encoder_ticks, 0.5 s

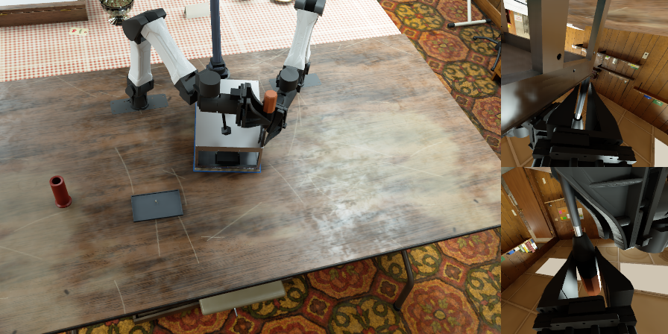R joints 27 8 113 -30 45 -1, 443 28 1006, 31 95 -1, -95 31 -1, 36. L joints 32 3 139 -46 80 -1, 442 29 903, 74 -66 -10, 66 75 -1, 17. Camera 1401 -410 2071, -58 25 -78, 29 95 9
2354,2134,3339,1704,2558,2033,36,2411,2080,3632,1526,2962,2041,17

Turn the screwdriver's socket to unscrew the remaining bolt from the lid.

2354,2134,3339,1704,2558,2032,26,2392,2083,3628,1527,2903,2036,17
